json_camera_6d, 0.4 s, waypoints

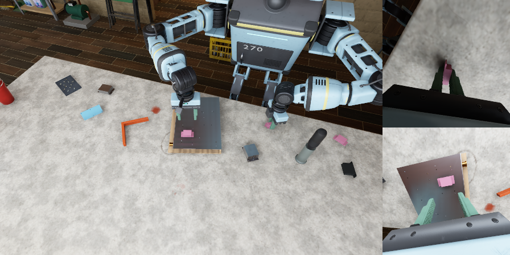R -16 -46 928, 4 60 80, -100 1 4, 57. L 381 -12 1035, 4 59 80, 14 79 -59, 15. Base. Camera 857, -3 -59 -81
{"right": {"position": [-0.016, -0.046, 0.928], "rotation": [-0.017, 0.797, -0.604, -0.999, 0.012, 0.044], "gripper": 0.057}, "left": {"position": [0.381, -0.012, 1.035], "rotation": [0.990, -0.130, 0.053, 0.136, 0.793, -0.593], "gripper": 0.015}, "base": [0.000, 0.000, 0.000]}

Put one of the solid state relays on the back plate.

{"right": {"position": [0.036, -0.060, 0.906], "rotation": [0.312, 0.645, -0.697, -0.915, 0.400, -0.040], "gripper": 0.057}, "left": {"position": [0.370, -0.039, 0.993], "rotation": [0.999, -0.024, 0.027, 0.035, 0.807, -0.589], "gripper": 0.000}, "base": [0.000, 0.000, 0.000]}
